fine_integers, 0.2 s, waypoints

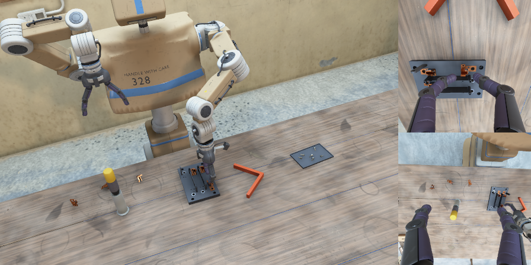R 273 -215 387, 0 0 -100, 0 100 0, 126, tips 0 -74 146, 0 74 147. L 426 87 68, 0 -1 -100, 100 1 0, 31, tips 0 24 146, 0 -24 147. Base. Camera 1373 -121 1025, -78 16 -61, 29 95 -12
27313,-21490,38723,-20,-31384,-14,12610,0,-7439,14612,0,7364,14673,42569,8666,6847,22019,22243,-132,3135,0,2433,14598,0,-2362,14688,0,0,0

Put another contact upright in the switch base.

27309,-21482,38728,-19,-31387,20,12610,0,-7436,14613,0,7361,14675,41284,11340,8832,21421,22884,-134,3174,0,2365,14594,0,-2393,14684,0,-2,-1
